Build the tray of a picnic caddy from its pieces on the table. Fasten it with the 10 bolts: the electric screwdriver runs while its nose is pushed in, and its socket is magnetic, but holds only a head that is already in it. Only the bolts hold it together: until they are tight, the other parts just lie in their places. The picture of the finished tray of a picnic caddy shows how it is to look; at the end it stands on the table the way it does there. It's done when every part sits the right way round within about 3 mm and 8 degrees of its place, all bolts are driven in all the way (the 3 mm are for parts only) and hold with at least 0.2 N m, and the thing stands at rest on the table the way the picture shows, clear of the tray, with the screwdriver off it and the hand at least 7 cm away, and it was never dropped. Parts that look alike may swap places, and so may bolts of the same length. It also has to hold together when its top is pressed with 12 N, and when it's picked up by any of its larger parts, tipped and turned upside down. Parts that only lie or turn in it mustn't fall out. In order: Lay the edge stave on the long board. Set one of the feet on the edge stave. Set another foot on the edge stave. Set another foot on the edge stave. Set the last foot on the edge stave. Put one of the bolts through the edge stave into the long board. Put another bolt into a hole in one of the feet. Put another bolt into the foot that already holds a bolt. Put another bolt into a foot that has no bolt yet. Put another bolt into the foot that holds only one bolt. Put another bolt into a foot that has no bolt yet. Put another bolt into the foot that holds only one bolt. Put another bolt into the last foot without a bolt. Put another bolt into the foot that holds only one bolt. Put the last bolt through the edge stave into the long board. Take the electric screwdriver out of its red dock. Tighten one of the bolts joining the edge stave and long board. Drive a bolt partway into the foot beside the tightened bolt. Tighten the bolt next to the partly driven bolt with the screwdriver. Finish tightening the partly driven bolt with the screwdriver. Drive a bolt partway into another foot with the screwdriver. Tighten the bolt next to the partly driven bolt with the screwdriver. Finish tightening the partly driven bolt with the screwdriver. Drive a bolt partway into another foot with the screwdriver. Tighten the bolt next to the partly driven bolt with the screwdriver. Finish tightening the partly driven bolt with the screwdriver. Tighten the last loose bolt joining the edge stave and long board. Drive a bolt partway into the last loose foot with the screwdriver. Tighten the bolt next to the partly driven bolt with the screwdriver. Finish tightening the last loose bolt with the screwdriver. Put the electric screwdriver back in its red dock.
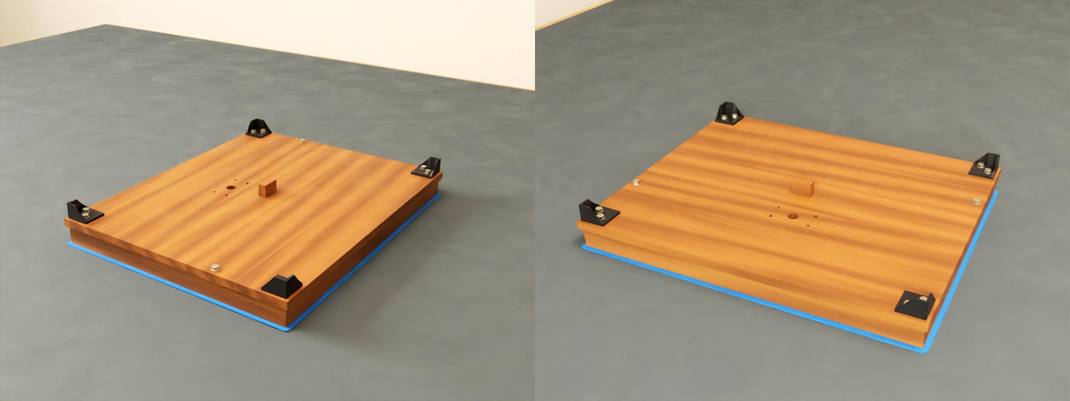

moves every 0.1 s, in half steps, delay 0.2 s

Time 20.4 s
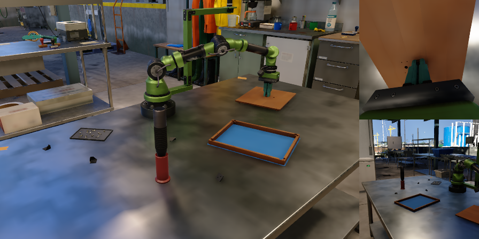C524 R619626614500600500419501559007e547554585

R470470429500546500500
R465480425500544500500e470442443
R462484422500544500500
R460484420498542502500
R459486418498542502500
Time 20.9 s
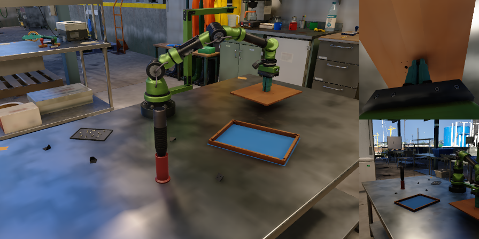C524 R612617600501600500444501583007e541539574

R459488418500542502500
R457490419500542500500
R456490421500542500500
R456488421500542502500
R456488421500542502500
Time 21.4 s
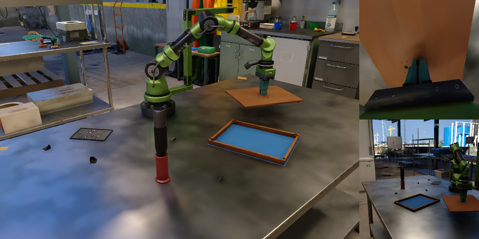C524 R601614577501600500482500598007e530526563

R456490421498542500500
R454492423500544500500
R455494427500546502500
R456494433500544502500
R463496446500538500500
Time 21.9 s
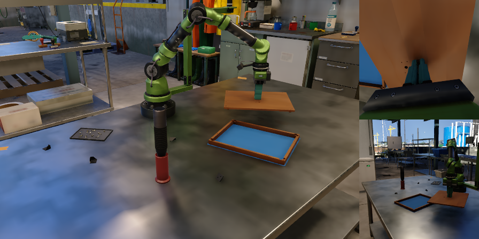C524 R587611553501600500528500596007e517517556

R472498463500530500500
R486498478498520502500
R496498493498510502500
R500500498500502500500
hold
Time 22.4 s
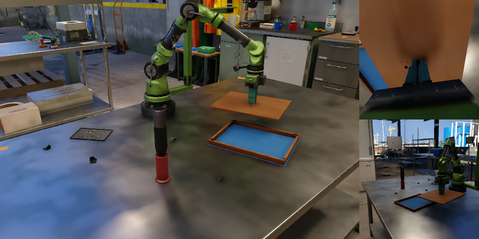C524 R580611542500600500554500584007e513515555

hold
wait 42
R500498498
R497498486
R496500470
R494504450
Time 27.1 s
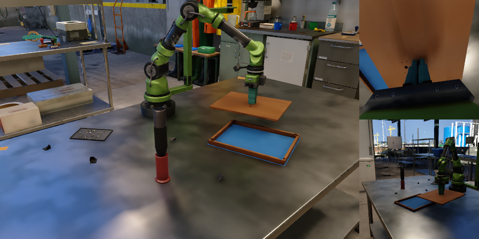C524 R580611542500600500555500584007e513515555

R492506436498502498500
R490508429
R490508429498500500500
R488508427496500501500
R488508427
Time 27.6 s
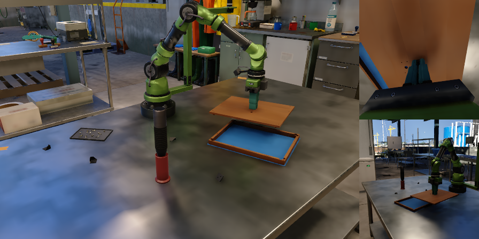C524 R577613526500600499555501583007e513518548

R490508427498500498500
R490510429498500498500
R490514429496502499500
R491518433
R492522451498500500500
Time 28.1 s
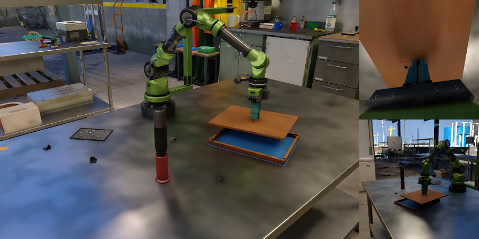C524 R575616508501600496555503583007e513521541

R496522468498500500500
R499518484
R499512496
R498506502
R499502504
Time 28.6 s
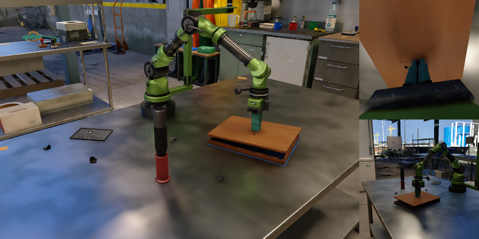C524 R573622496501600494556504583007e515526535

R500500500
R502500498
R500498500
R497498505
R498498500
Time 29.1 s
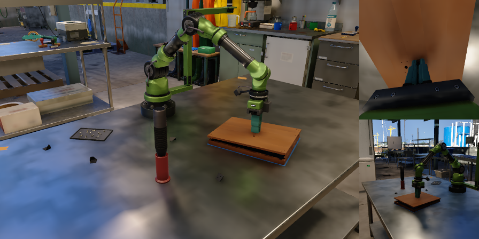C524 R573623495501600494556504583007e515527535

R500500498
R500500500
R497498505
R498498500
R500500498
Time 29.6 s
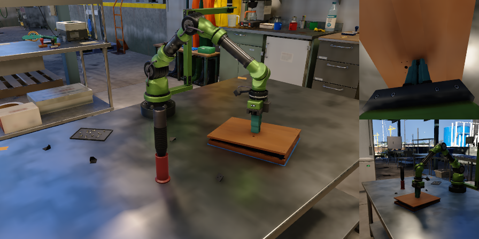C524 R573623495501600494556504583007e515527535

R498500500500498500500
R497500505
R498500500
R500500498
hold
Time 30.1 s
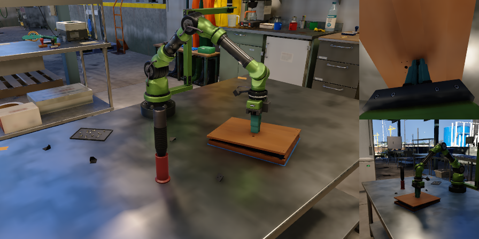C524 R572623495501600494556504583007e515526535

R498498500
R503500504500496502500
R505502505501494504500
R500502502501500504500e501506494
R492502500503506504500
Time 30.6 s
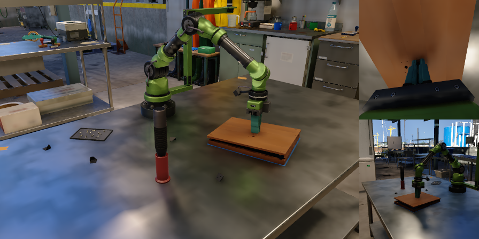C524 R573623496500600494555505584007e516527535

R498502500502500502500
R509502502502494502500
R502502502500498502500
R494500499500504502500
R498500500500502500500
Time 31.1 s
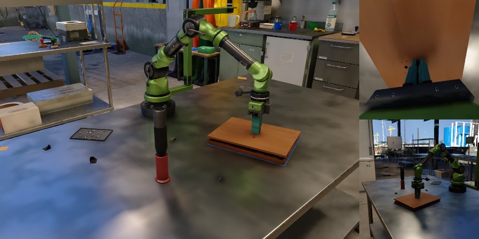C524 R573624495498600496555504584007e516529533

R505500505500496502500
R501500504500498502500
R492500500502504500500
R496500499502500500500
R500500500502496502500
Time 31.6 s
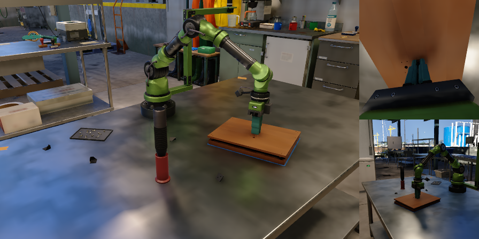C524 R573624496498600496556505583007e516529534

R496500499502500502500
R491500498502504500500
R496500501502500500500
R500500502502496500500
R496500501502500500500
